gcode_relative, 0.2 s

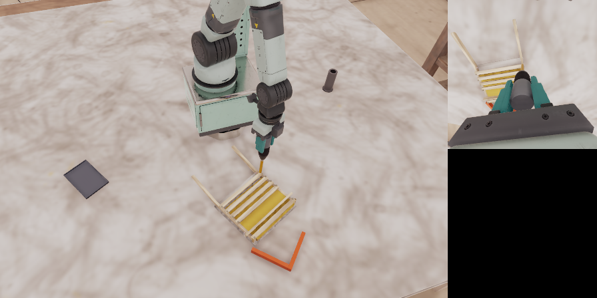R 303 45 195, -1 -1 -100, -45 89 -1, 36. Camera 901 -280 1010, -59 19 -78, 30 95 0

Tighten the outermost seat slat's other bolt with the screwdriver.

G91 G1 X0.3 Y-0.4 Z1.6 A0.0 B0.0 C0.0 S0.2
